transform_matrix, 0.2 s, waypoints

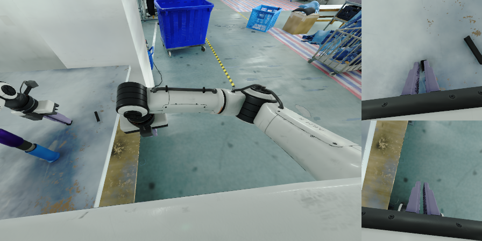R 401 80 102, 26 3 -97, 11 -99 0, 8. L 571 551 21, 26 1 -97, 3 -100 0, 13. Base. Head -6 54. Camera 143 -8 531, 59 -6 -81, -10 -99 0
right matrix: 0.960 0.109 0.259 0.401 0.106 -0.994 0.027 0.080 0.260 0.002 -0.965 0.102; gripper: 0.008
left matrix: 0.965 0.032 0.259 0.571 0.031 -0.999 0.007 0.551 0.259 0.001 -0.966 0.021; gripper: 0.013
base: 0.000 0.000 0.000
head: -0.105 0.942

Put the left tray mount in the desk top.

right matrix: 0.960 0.109 0.259 0.401 0.106 -0.994 0.027 0.080 0.260 0.002 -0.966 0.102; gripper: 0.009
left matrix: 0.965 0.032 0.260 0.573 0.031 -0.999 0.008 0.550 0.260 0.000 -0.966 0.017
